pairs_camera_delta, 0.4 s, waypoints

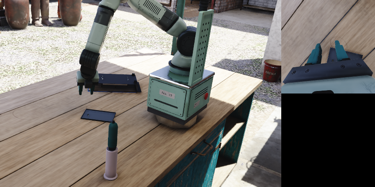R -260 -11 1508, -21 61 77, 96 -4 29, 42. Camera 1478, 8 -91 -40

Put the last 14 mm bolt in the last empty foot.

position x=+14 y=+77 z=-26 rotation rx=-13.7 ry=-0.6 rz=-4.9
